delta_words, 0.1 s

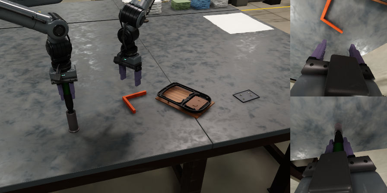R -307 580 861, 0 100 0, 96 0 27, 31. L -63 582 993, 1 100 -1, 77 -1 -64, 76. Base. Camera 758, 0 56 83, 100 0 0

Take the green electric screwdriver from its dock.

R right 1 up 41 near 1 tipaway 0 close 31 L near 1 tipaway 0 B500500500
